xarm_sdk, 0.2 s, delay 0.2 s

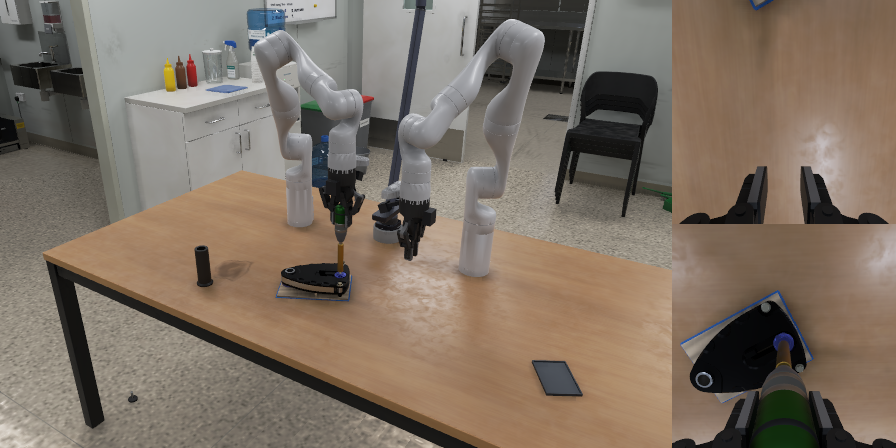R 374 44 226, 1 0 -100, 0 100 0, 35. L 380 260 191, 0 0 -100, -100 0 0, 24. Camera 1561 783 844, -77 -49 -42, -54 84 0
right.set_servo_cartesian([374.4, 44.0, 225.9, -179.8, 0.6, 179.8])
right.set_gripper_position(350)
left.set_servo_cartesian([379.8, 259.8, 191.0, 179.8, -0.1, -90.1])
left.set_gripper_position(237)

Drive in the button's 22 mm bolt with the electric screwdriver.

right.set_servo_cartesian([374.8, 44.2, 218.0, -179.9, 0.3, 179.8])
right.set_gripper_position(1)
left.set_servo_cartesian([379.7, 259.7, 191.0, 179.8, -0.1, -90.1])
